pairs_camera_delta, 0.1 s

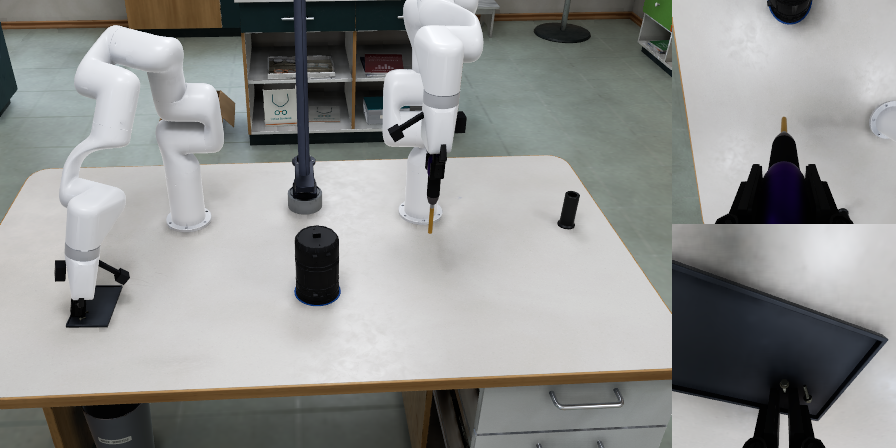R -601 191 1669, -23 85 47, 35 52 -78, 7. L 219 -132 1582, 0 83 56, -11 -55 83, 35. Camera 1119, 0 -83 -56

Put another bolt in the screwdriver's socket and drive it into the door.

R: position x=+0 y=+1 z=+1 grip=-5 | L: position x=+0 y=-1 z=+0 rotation rx=+0.0 ry=+0.0 rz=+0.0 grip=-35
